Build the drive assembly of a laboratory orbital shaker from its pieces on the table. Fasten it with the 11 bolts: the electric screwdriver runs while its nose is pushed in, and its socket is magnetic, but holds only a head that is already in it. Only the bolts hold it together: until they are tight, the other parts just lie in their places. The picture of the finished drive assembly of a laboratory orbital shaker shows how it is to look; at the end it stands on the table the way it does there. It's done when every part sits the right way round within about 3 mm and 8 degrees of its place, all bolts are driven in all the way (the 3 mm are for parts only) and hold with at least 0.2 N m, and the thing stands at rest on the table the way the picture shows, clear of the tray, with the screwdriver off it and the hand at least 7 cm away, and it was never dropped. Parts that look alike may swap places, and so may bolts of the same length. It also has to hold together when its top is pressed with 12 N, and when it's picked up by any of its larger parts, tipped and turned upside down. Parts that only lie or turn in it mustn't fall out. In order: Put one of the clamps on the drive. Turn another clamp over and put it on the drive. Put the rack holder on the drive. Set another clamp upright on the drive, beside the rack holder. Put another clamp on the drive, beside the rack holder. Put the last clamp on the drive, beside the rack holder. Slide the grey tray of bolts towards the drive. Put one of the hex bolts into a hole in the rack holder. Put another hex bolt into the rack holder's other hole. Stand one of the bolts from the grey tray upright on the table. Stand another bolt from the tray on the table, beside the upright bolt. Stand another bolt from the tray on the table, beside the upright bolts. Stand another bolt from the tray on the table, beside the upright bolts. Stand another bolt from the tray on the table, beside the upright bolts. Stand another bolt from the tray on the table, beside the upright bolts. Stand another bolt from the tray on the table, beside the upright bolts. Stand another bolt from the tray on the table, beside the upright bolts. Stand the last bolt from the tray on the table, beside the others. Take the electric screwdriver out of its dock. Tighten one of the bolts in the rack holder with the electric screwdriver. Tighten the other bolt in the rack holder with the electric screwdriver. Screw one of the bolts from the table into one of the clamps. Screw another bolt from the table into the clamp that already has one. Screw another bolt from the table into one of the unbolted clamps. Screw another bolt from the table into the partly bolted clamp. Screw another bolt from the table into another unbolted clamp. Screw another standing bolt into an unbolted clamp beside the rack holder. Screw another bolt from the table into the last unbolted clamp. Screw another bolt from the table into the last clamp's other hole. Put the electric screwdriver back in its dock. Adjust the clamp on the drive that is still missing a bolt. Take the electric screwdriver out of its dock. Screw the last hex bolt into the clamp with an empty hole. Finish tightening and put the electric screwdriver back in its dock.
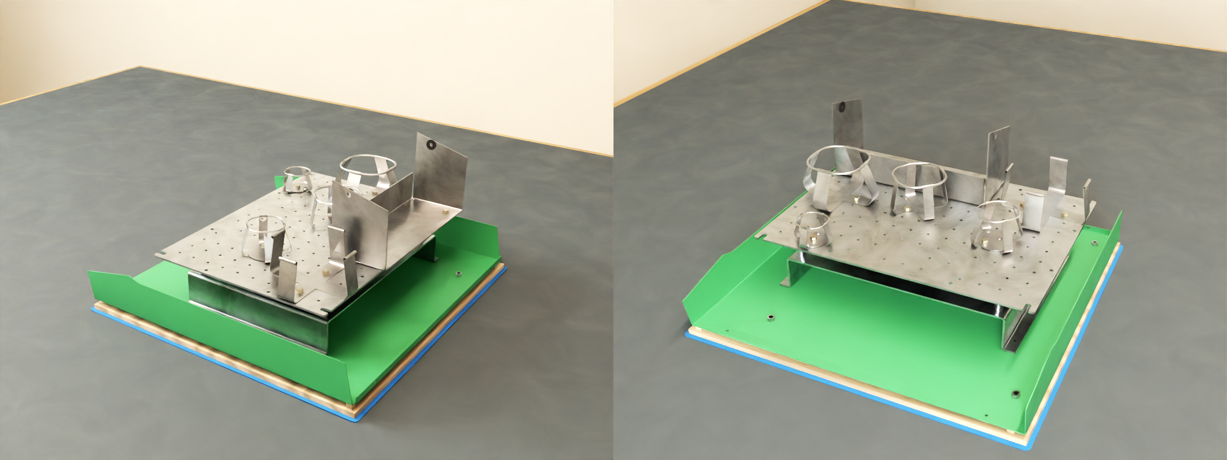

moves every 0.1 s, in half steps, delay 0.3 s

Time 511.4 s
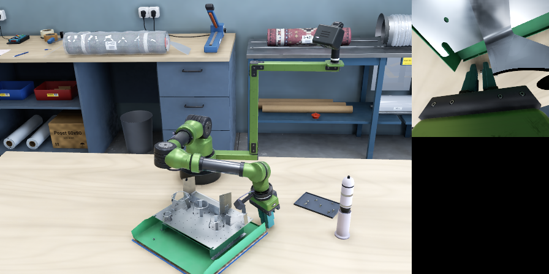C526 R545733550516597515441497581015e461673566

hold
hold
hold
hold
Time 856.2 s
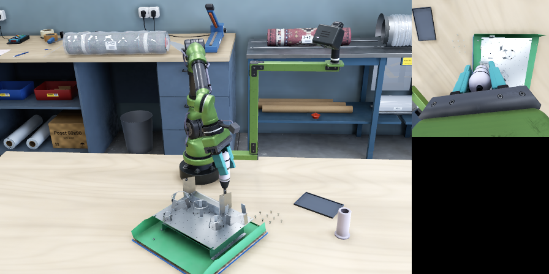C526 R512681550529594484449501414039e487603633

hold
hold
R500508500
hold
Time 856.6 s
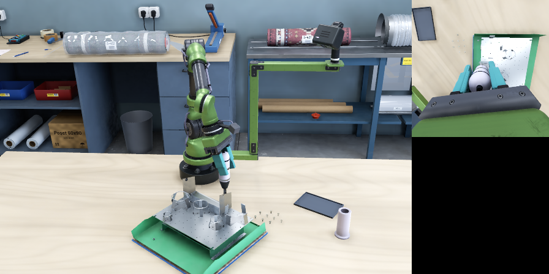C526 R512681550529594484449501414039e487603633

hold
hold
hold
hold
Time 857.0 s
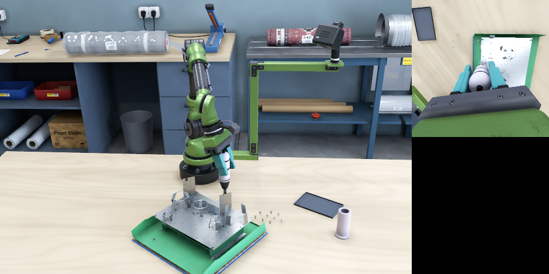C526 R512681550529594484449501414039e487603633

hold
hold
hold
hold
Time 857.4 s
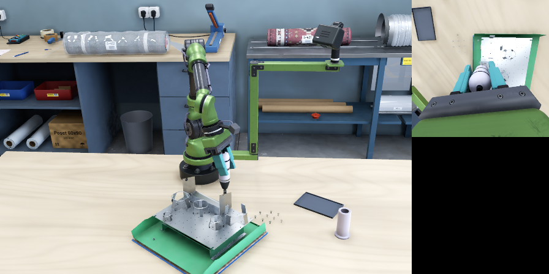C526 R512681550529594484449501414039e487603633

R500506500
hold
hold
hold
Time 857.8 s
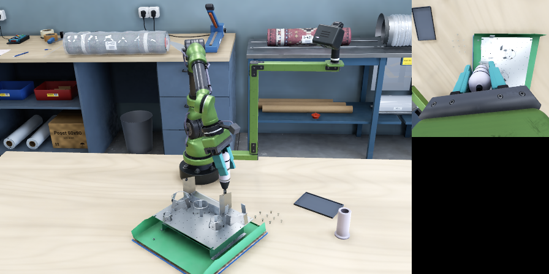C526 R512681550529594484449501414038e487603633

hold
hold
hold
hold
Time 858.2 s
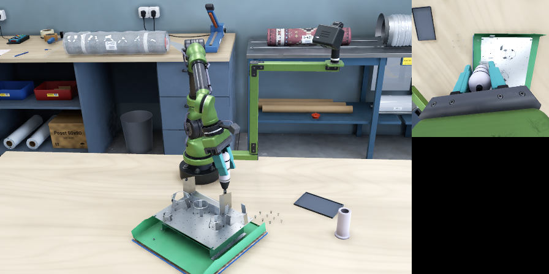C526 R512681550529594484449501414038e487603633

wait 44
R500502500
R500492500
R498480499
R496468501
R495454503
R495450505
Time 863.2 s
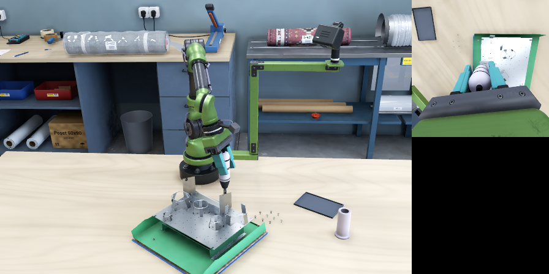C526 R512680550529594484449501414038e487603633

R486460513500502500500
R473480524500504500500
R457496538500508500500
R440502552499510502500
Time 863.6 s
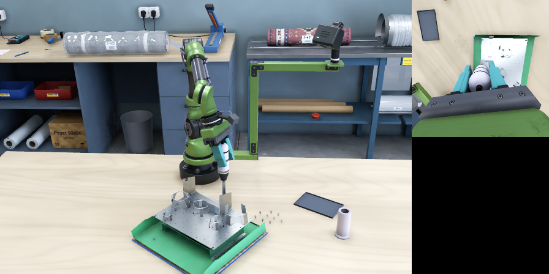C526 R511672551528594484449500414038e486603636

R432502560499512502500
R429504564500512500500
R434506559500512500500
R445506551502510501500
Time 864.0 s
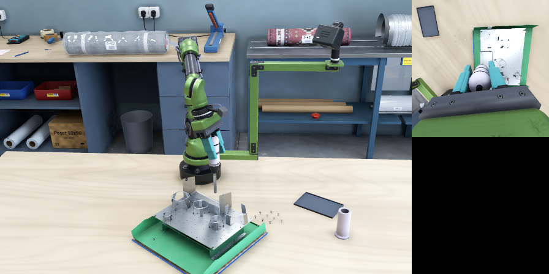C526 R502670558527594482445500417038e480603645

R462510535501506502500
R478520519
R491520510
R497508503500502500500
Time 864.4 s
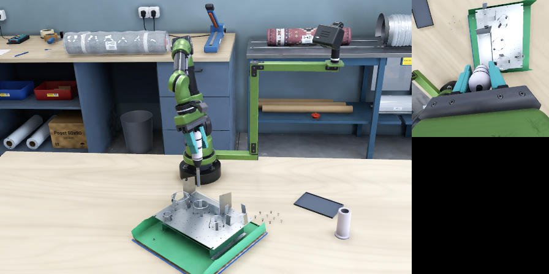C526 R489672571525594479438499422038e475606660

hold
R500498500500500500500
hold
Re543492495
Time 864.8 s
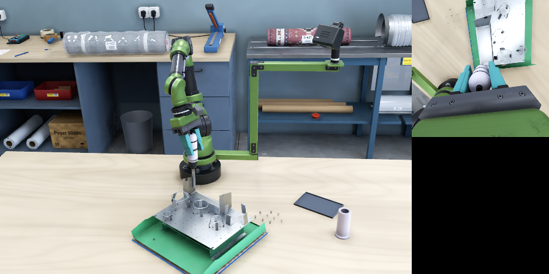C526 R486675574524595479437499423038e475607662

hold
hold
hold
hold
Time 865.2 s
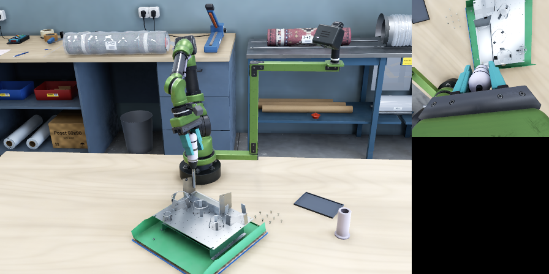C526 R486675574524595479436499423038e478606662

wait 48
R503502497500506500500
R506508491500514500500
R506514491500518500500
R503514495500518500500
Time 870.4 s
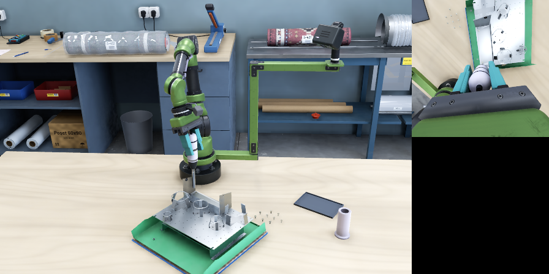C526 R486675574524595479436499423038e480606662

R501508496500512500500
R501502498
hold
hold
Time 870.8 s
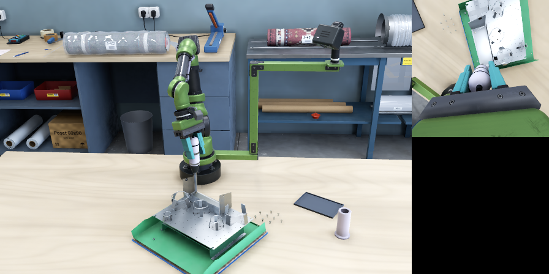C526 R487678572522595476427499431038e481606661

Re513500499
hold
hold
hold
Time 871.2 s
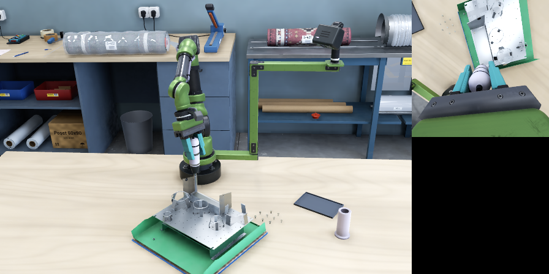C526 R487679572521595476427499432038e482606661

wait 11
R500502500
R500504500
hold
hold
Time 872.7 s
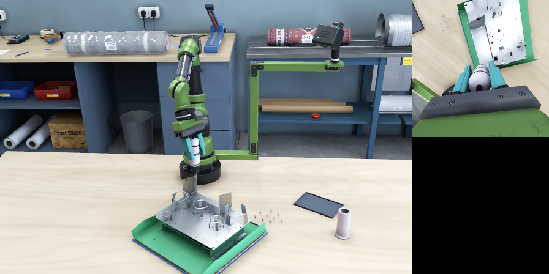C526 R487679572521595476427499432038e483606661

hold
hold
Re511500499
hold
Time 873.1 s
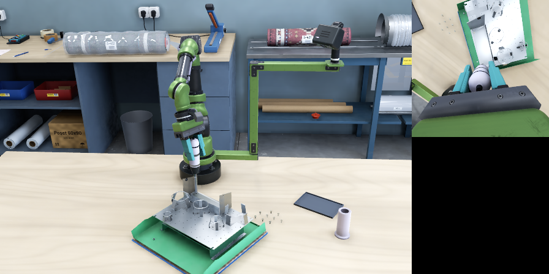C526 R487679572521595476427499432038e483606661

hold
hold
hold
hold
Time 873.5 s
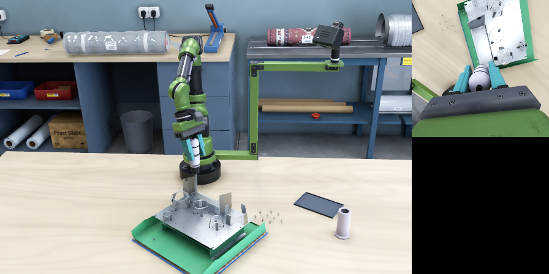C526 R487679572521595476427499432038e484605660

hold
R500500500
R500502500
hold
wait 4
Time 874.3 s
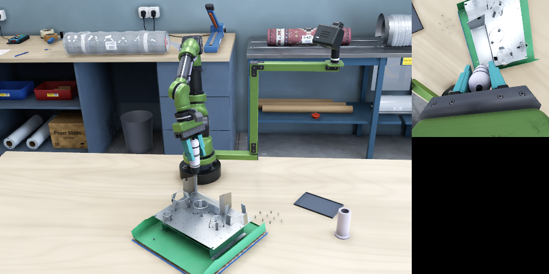C526 R487680572521595476427499432038e484605660

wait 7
R500502500
R500506500
R500508500
R500508500
hold
R500506500
hold
R500506500
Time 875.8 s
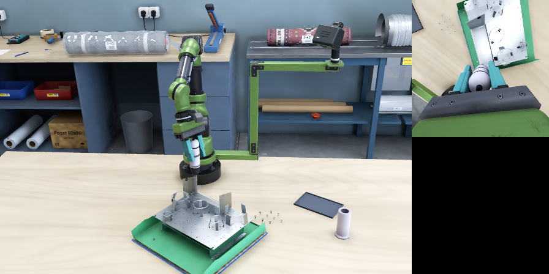C526 R487680572521595476427499432038e484605660

hold
hold
R500506500
hold
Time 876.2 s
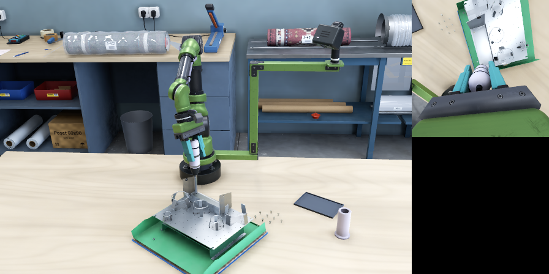C526 R487680572522595476427499432038e484605660

R500506500
hold
R500506500
hold
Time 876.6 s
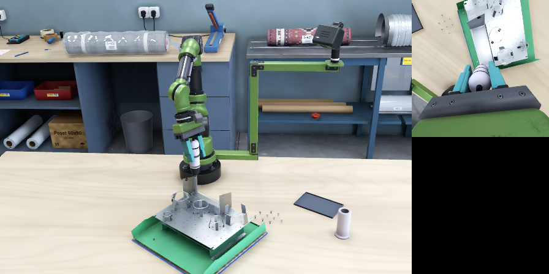C526 R487681572522595476427499432038e484605660

R500506500
hold
R500506500
hold
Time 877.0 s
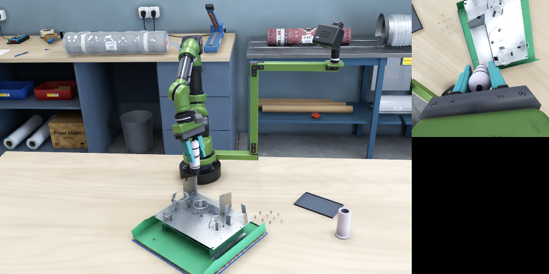C526 R487681572522595476427500432038e484605660

R500506500
hold
R500506500
hold
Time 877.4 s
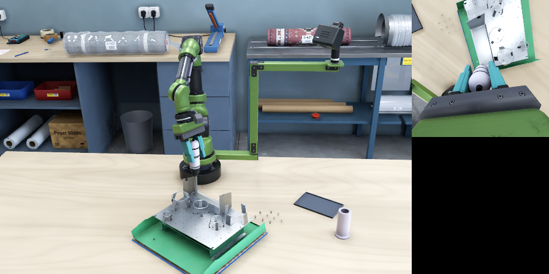C526 R487681572522595476427500432038e484605660

R500506500
hold
hold
hold
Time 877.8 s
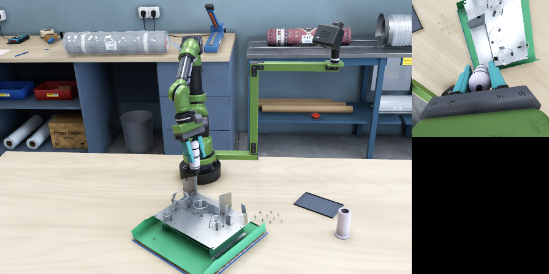C526 R487681572522595476427500432038e484605660

hold
hold
hold
hold
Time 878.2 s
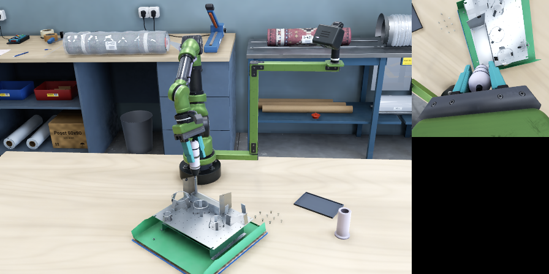C526 R487681572522595476427500431038e484605659

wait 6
Re559498487
hold
hold
hold
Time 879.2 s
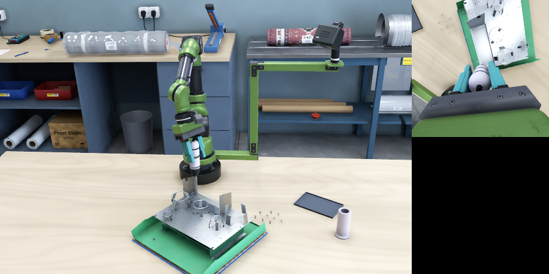C526 R487681572522595476427500432038e484605660

hold
hold
hold
hold
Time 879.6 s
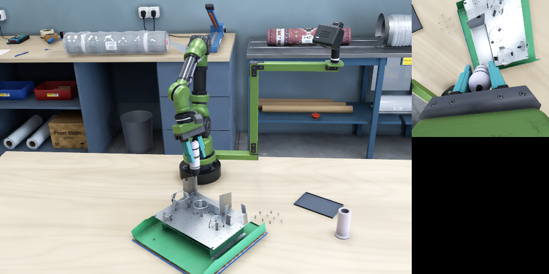C526 R487681572522595476427500432038e492605658

hold
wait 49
R500504500
R500496500
R500486500
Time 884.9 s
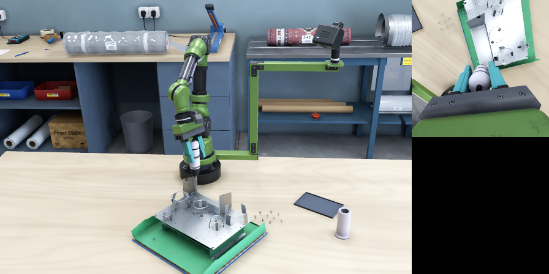C526 R487681572522595476427500432038e492605658

R501472498
R501456496
R499452502500496500500
R500456506500492500500
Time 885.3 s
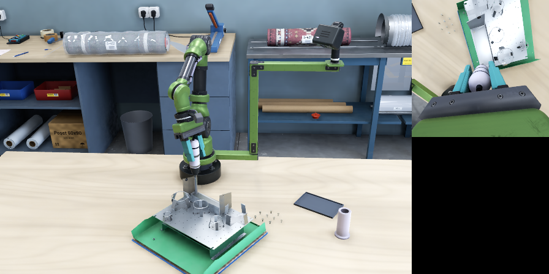C526 R487680572522595476427499432038e492605659

R514476502500478500500
R530498496500464500500
R548514492500448500500
R557518488500436500500
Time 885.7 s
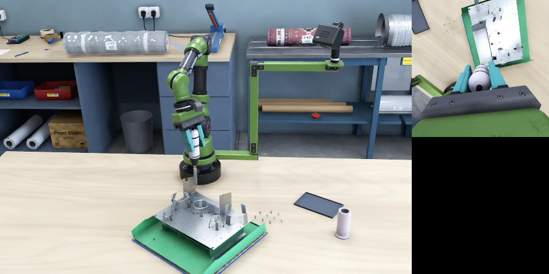C526 R487670572522595477430499429038e492606660

R564520486500430500500
R564522486501430498500
R564522486501430498500
R564524486500430500500
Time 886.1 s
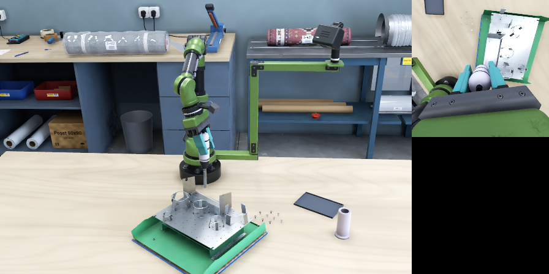C526 R498674570529595488464499407038e489604654

R561524487500430500500
R561522487500428500500
R562522486500428500500
R560522485501430498500
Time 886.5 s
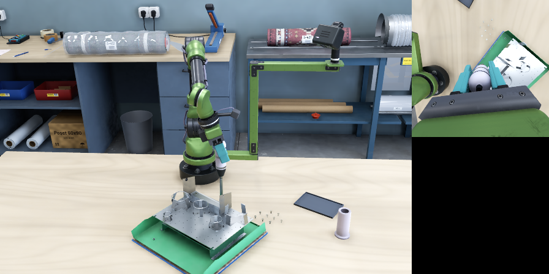C526 R512679567532595505516500401038e487603640

R558522484501430498500
R557522482498430499500
R550526484498436499500
R540532488500446500500
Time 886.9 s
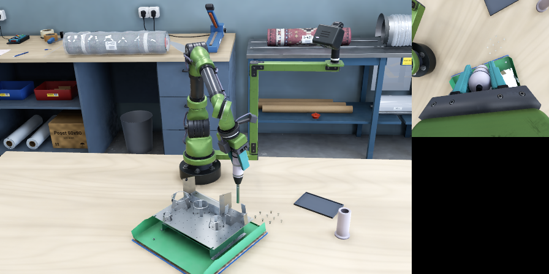C526 R524684564525595521564500423038e489604624

R525536492500466500500
R511534497500486500500
R502520501
hold
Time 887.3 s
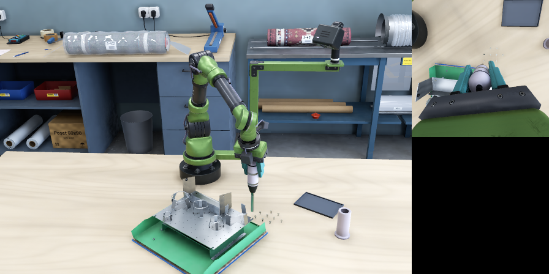C526 R535691561513595530591500459038e494609610

R500498500
hold
hold
hold
hold
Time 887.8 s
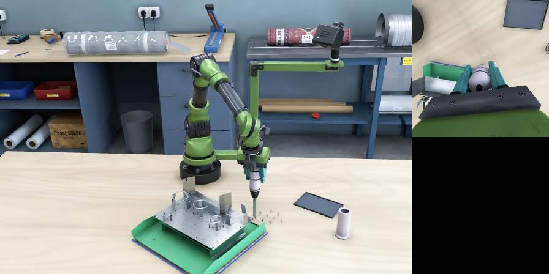C526 R535695561512595530592500461038e495610607

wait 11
R499500502
R503500511501500498500
R506500516
R503500511
hold
hold
hold
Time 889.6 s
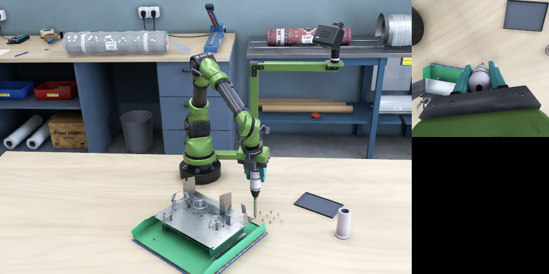C526 R536695563513594530592499461038e495609608

R500498500
hold
hold
hold
hold
R498498499501500498500
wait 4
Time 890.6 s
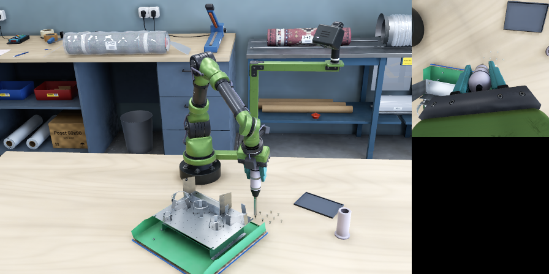C526 R536695563514594530592499461038e494609609

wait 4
R500502500
R500508500
R500508500
hold
hold
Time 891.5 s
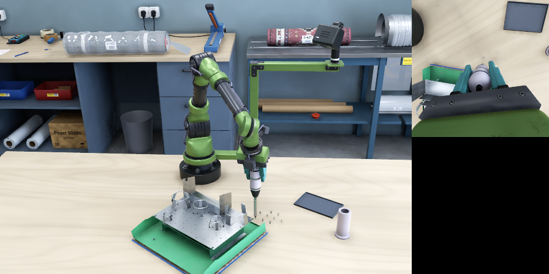C526 R536696563514594530592499461038e494609608

hold
hold
hold
hold
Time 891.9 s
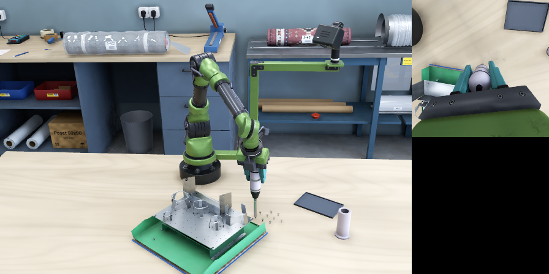C526 R536697563514594530592499461038e495610608

hold
hold
R500500500
hold
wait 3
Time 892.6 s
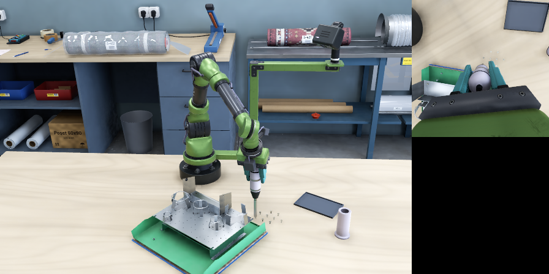C526 R536697563514594530592499461038e495610608

hold
hold
hold
hold
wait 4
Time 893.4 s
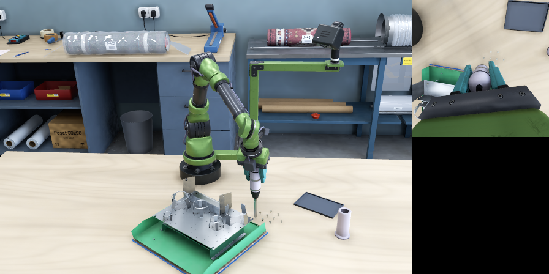C526 R536697563514594530592499461038e495610608

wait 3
R500490500
R500474500
R499446496500498500500
R496420493500496500500
R492402490500492500500
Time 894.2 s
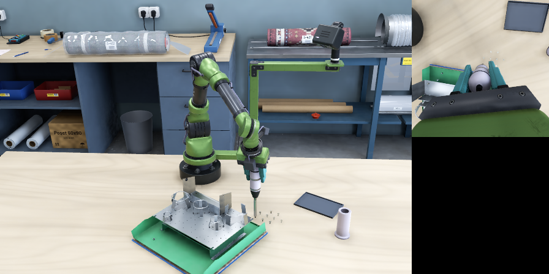C526 R536696563514594531592499461038e494609608

R490398485500486500500
R481410476500480500500
R470432465500470500500
R461460459500464500500
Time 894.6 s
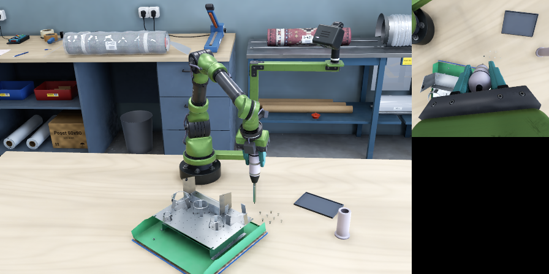C526 R535678562512594531594499465038e493608612

R459484458500462500500
R458496458500462500500
R458500458498462499500
R458500458498462499500
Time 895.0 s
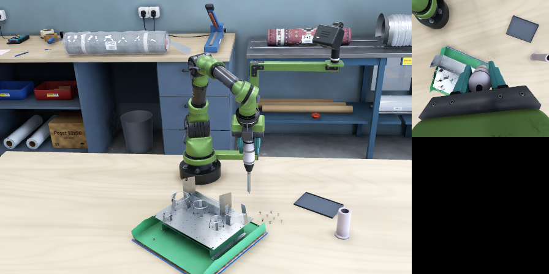C526 R528666554505594533599499487038e493610607

R458498456499462502500
R458498456499462502500
R458500456498460499500
R456500455498460499500
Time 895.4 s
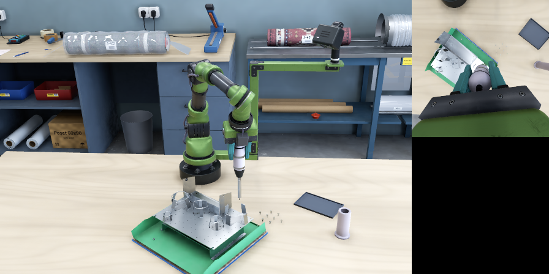C526 R519666545496594533599499515038e493614600

R458498456500462500500
R459504460500464500500
R460512464498466499500
R466520472498474501500
